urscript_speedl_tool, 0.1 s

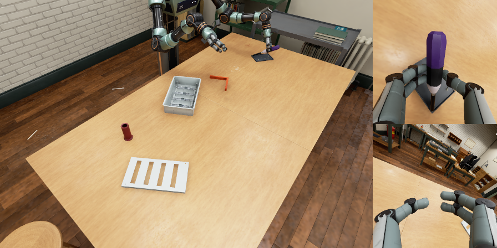R 181 513 991, 61 36 -71, -52 -49 -70, 20, tips 0 -19 129, 12 18 131, -12 18 131. L 633 804 1569, 24 88 -41, -37 -31 -88, 24, tips 0 20 146, 12 -21 146, -12 -21 146. Base. Camera 877, -1 72 69, 100 1 0

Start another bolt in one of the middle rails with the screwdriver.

speedl(in_tool([0.000, 0.000, 0.000, 0.00, 0.00, 0.00]), a=5) # right
rq_move(216) # right
set_thumb([0.000, 0.000, 0.000]) # right
set_index([0.000, 0.000, 0.000]) # right
set_middle([0.000, 0.000, 0.000]) # right
speedl(in_tool([-0.001, -0.009, -0.003, -0.63, 0.03, 0.02]), a=5) # left
rq_move(236) # left
set_thumb([0.000, 0.000, 0.000]) # left
set_index([0.000, 0.000, 0.000]) # left
set_middle([0.000, 0.000, 0.000]) # left
set_base([0.000, 0.000, 0.00])
